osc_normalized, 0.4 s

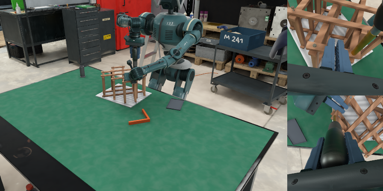R 503 70 335, 0 0 -100, 33 -94 0, 34. L 538 53 186, -47 -72 -52, -84 55 -1, 4. Base. Camera 1646 1099 821, -69 -57 -44, -64 76 1

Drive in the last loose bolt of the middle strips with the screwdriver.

[-0.009, -0.035, 0.120, 0.000, 0.000, 0.000, 0.99, 0.000, 0.000, 0.000, 0.000, 0.000, 0.000, 0.87, 0.000, 0.000, 0.000]
